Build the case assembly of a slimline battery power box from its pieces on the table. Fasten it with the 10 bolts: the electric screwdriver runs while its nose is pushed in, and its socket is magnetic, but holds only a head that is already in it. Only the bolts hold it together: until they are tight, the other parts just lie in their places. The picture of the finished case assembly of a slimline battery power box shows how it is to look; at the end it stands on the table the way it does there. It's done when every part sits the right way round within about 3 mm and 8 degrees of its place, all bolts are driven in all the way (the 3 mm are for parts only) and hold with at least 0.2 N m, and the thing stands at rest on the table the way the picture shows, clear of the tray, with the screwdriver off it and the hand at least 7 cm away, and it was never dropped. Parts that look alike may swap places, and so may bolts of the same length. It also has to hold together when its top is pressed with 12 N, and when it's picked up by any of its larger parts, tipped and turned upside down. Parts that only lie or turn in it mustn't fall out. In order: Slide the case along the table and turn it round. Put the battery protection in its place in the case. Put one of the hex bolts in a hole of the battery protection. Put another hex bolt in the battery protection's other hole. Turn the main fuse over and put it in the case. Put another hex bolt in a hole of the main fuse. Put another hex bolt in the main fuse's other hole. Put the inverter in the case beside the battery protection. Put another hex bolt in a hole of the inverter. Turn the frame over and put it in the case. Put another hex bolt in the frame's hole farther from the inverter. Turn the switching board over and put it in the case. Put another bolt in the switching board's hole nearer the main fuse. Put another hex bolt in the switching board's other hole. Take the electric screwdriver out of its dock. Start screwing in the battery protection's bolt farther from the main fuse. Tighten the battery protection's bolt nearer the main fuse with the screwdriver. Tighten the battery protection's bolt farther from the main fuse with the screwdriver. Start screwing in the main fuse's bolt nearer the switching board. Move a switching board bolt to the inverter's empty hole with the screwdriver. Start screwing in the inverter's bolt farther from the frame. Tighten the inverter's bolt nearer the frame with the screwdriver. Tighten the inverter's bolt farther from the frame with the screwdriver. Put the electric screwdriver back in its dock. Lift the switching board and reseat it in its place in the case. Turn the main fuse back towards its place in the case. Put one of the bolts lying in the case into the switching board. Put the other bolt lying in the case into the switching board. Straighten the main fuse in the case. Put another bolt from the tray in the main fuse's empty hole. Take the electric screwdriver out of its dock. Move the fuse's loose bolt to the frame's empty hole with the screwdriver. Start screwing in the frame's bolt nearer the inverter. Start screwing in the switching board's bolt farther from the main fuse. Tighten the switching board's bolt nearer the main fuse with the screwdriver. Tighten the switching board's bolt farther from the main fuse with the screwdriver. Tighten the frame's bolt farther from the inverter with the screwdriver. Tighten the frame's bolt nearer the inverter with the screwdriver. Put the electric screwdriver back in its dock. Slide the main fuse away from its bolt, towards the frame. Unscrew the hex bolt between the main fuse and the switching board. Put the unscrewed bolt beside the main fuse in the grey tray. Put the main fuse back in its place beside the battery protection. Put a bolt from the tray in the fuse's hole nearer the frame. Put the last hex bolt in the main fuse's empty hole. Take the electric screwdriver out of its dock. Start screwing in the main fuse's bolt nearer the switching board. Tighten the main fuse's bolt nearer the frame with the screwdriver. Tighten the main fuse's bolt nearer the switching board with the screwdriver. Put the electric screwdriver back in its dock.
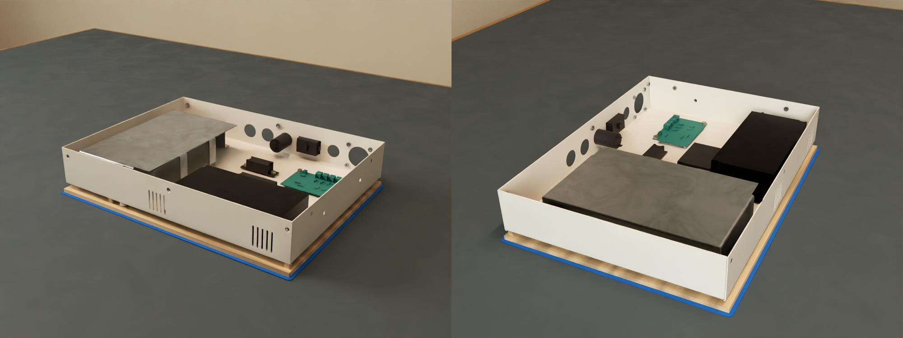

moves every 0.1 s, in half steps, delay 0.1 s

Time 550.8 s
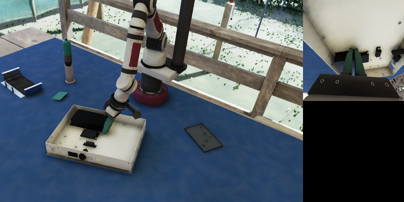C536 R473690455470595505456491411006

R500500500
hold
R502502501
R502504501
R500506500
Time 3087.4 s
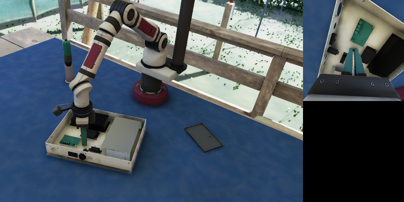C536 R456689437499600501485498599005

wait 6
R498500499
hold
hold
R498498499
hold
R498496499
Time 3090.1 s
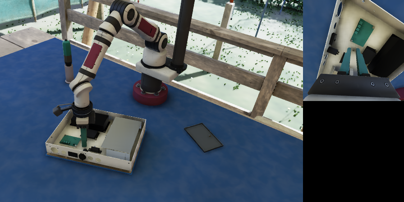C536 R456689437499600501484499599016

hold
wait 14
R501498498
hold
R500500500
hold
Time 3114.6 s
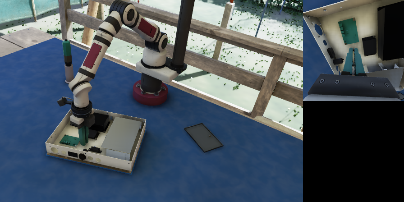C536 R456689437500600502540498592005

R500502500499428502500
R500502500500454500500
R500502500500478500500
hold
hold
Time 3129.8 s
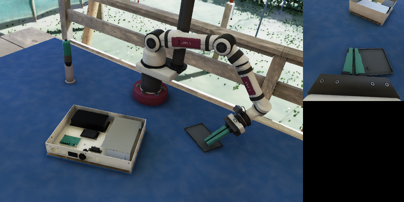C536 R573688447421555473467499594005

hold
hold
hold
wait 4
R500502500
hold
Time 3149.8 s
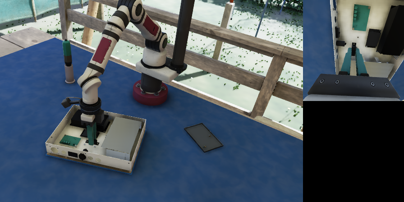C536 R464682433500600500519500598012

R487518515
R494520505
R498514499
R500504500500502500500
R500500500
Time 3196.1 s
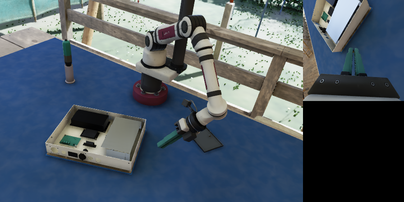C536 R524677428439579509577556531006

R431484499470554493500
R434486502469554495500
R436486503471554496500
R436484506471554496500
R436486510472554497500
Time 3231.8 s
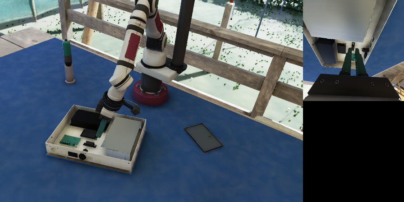C536 R472672433472596505485500401010

R596484483509448491534
R604500486510444490529
R605506492510442490500
R606504498508442489500
R608504504508442489500
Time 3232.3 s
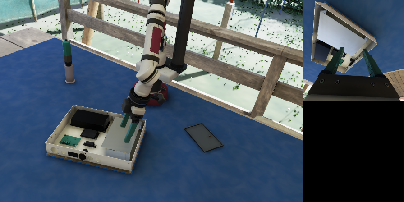C536 R496668430477597500531508405062

R609506510509442491500
R605506515509442491500
R604504521507440490500
R603504528507440490500
R604506534509440491500
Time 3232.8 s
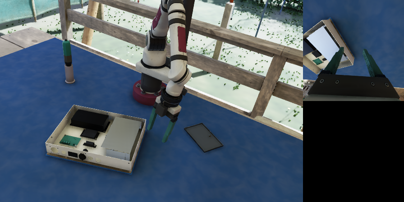C536 R525668433484599497576510436062

R601506538509438491500
R597504543509438491500
R594504548509438491500
R590504550507438490500
R586504555507438490500
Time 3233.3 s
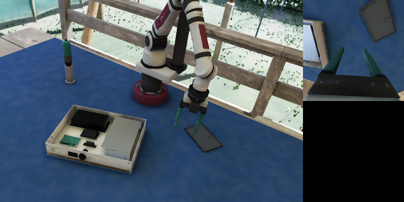C536 R551669444491600497599508488062

R583506560509438491500
R572526557507442493500
R560550554505452494500
R537564537504470495500
R517566517502486497500
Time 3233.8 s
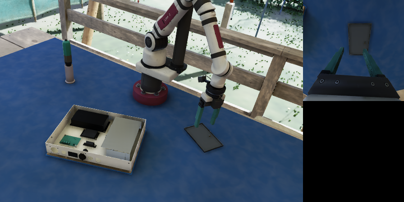C536 R571675458497600500592503540062

R505554506
R502538504
R502520501
hold
R500500500
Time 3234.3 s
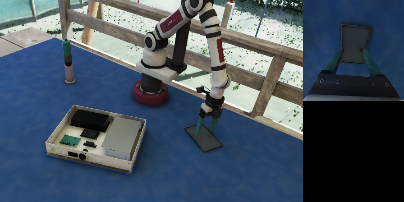C536 R574687461498600501589501546062

hold
hold
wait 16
R500504500
R500510500501500498500
R500512500
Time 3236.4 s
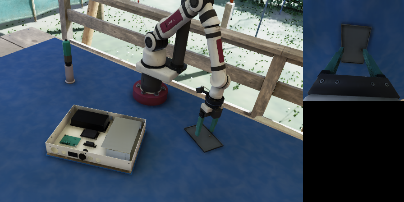C536 R574688461499600501589501546062

R502512501
R502512501
R500510500
R500510500
R499510502
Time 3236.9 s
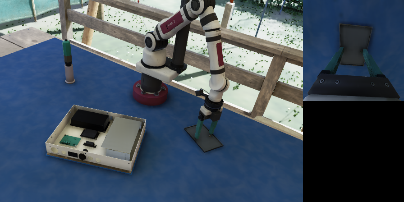C536 R574691461499600501589500546062

R499510502
R502508501
R502506501
R500504500
R500500500
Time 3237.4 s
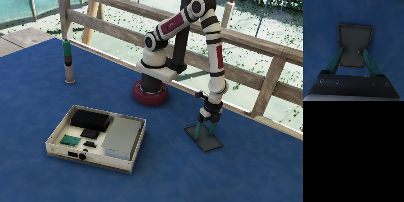C536 R574693461499600501589500546062

hold
hold
hold
hold
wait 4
R500500500500500500518
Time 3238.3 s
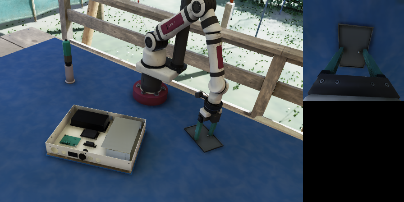C536 R574693461499600501589500546062

hold
hold
hold
hold
hold
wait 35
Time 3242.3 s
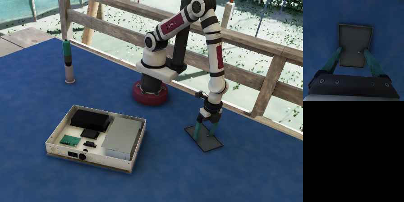C536 R574693461499600501589500546071

hold
hold
hold
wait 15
R496498505
R492490511
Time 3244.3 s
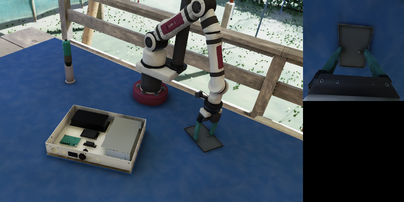C536 R574693461499600501589500546071

R484486523
R477488528
R477496528
R483504520
R492504511500500500490
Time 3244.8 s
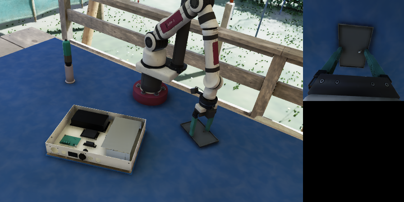C536 R570692467500600501589500546071

hold
R499498502
hold
hold
hold
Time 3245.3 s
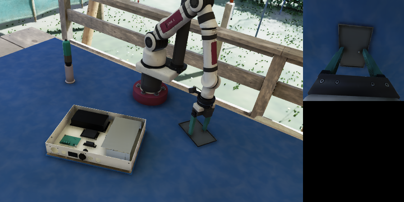C536 R568693468500600501589500546061

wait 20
R499492502
R499480502500504503500
R495474504501516508500
R489474509501528513500
R481474509496540519500
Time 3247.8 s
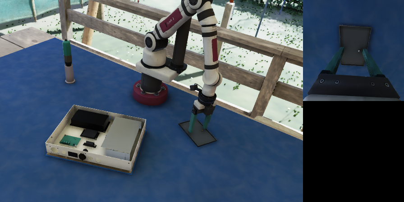C536 R568689469497600501591502541061

R476476505490548525500
R475480497483552527500
R474486491477552525503
R477490484470552520500
R482492477465550517496
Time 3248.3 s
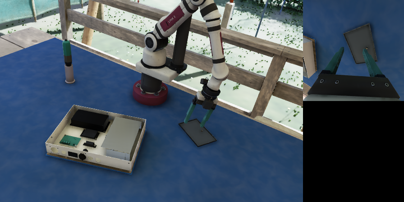C536 R562684469476597495597524497064

R488494472461548513500
R494496468457544511500
R499500464454542506500
R504504461450538501500
R510510463454532496500
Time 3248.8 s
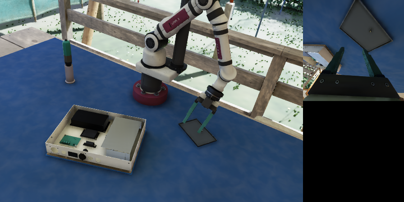C536 R559682461459588474582523448060

R511514468461524492500
R508518479473514493500
R504522491485506497500
R502516497494502498500
hold
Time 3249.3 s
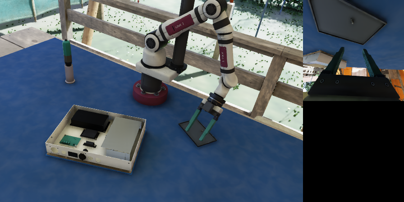C536 R561686454456579457570501429060

hold
hold
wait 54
R499500502
R481496499507504507500
R458488497517508517503
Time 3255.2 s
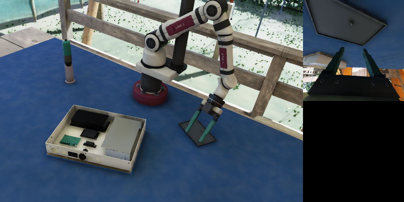C536 R561687454456579457570501429060

R444484506532512524500
R438482521546514526482
R443488535555514520500
R455496544559514511461
R472500549562514500500
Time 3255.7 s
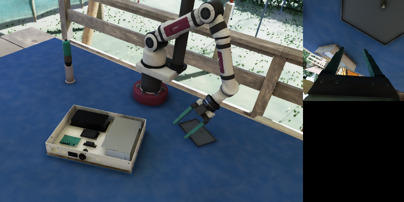C536 R546683458438578493559540430054

R489504549563514491500
R503506547562512483500
R515506543558512475500
R527502537552512466500
R536500531549512459500
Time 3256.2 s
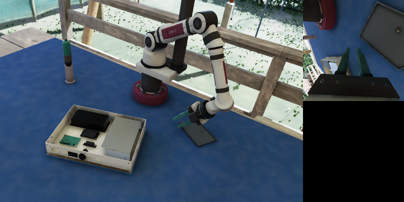C536 R546684471451575544560566454024

R542498521544510453500
R549498511539510449500
R552500500533510445500
R555504493525512442500
R555504483519512440500
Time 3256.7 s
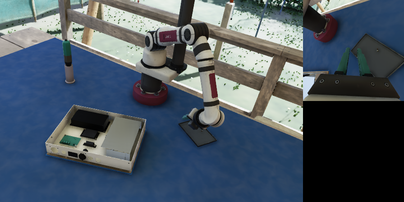C536 R558684475490567574583546469024

R555502476515512439500
R548502471508512444500
R538502471504512454500
R525508479501510468500
R514514488499506482500
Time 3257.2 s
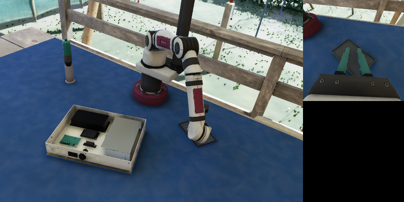C536 R571685468528554579593506463024

R506512495499502492500
hold
hold
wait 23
R500502500500500500490
R502504501
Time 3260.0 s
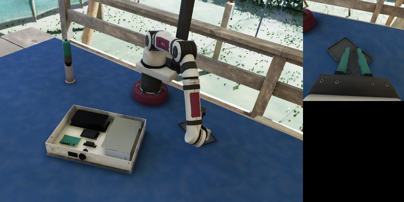C536 R572687467532553579592500462024

R504506505
R507508507
R505508506
R504508505
R504510505
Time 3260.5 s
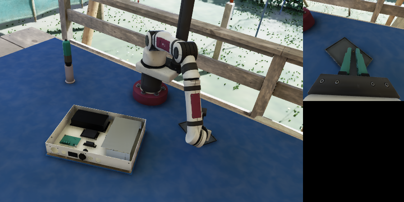C536 R573688468532553579592500462014

R503510507
R503508507
R502508504
R502508504
R502506504
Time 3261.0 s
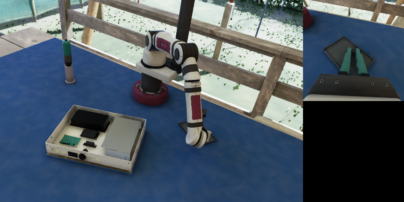C536 R574691470532553579592500462014

R500504503
R500504503
R500506503
R500500500
R498500499
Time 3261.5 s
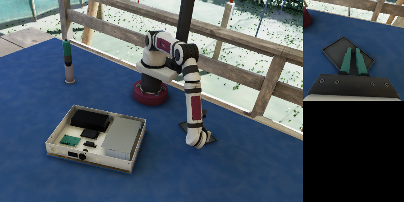C536 R574691471533552579592500462013

hold
hold
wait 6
R498500499
R498500499500502500486
hold
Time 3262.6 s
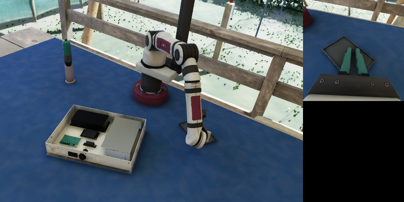C536 R574691470532553579592500462014

hold
hold
hold
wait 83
R498488499498498499500
R496472499
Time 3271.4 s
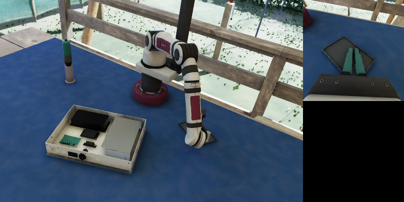C536 R574691470533553578592500461006

R481466496491496489500
R460466491482492477500
R441468489471488469500
R431468489461484465500
R425472490457480464500
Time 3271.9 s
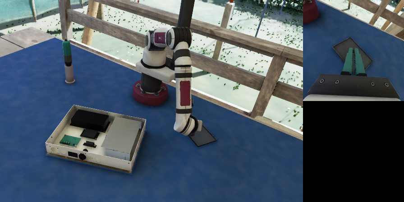C536 R564682468539559570592476469006

R422476488456476465500
R421484480454474469500
R420488467451474472500
R417490457450472476500
R414492455450470481500
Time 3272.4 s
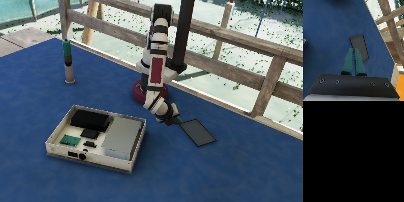C536 R543677462547572550582442506006

R409490456449468482500
R406488459451468486500
R405488463451466492500
R404488469451466496500
R402488471456468500500
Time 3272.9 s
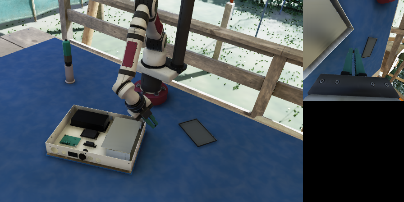C536 R518674452547584528564446555006

R399490469458468504500
R398492468461468506500
R399496469467470508500
R400502467470472510500
R399504469472472512500
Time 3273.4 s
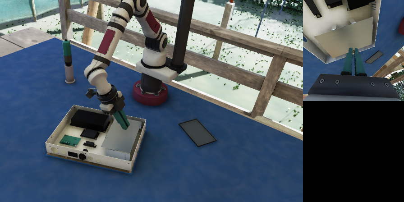C536 R492672444539591510544472585006

R398506473475474511500
R398506478476476512500
R407508482481478513500
R422508485485482511500
R445512490489488509500
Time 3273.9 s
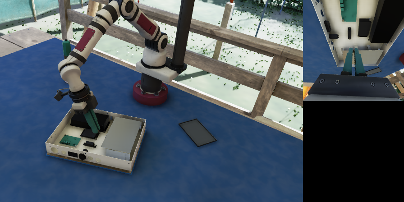C536 R466673437530595498524494597006

R471518496494494505500
R488516499498498503500
hold
hold
hold
hold
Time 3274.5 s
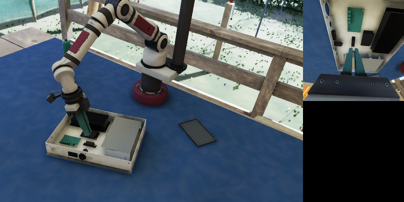C536 R461676437527596496520499598006

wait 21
R499502502
R493510503503500500500
R486520502506500499500
R483526503506500499500
R482530501507500500500
R483530503508500499500
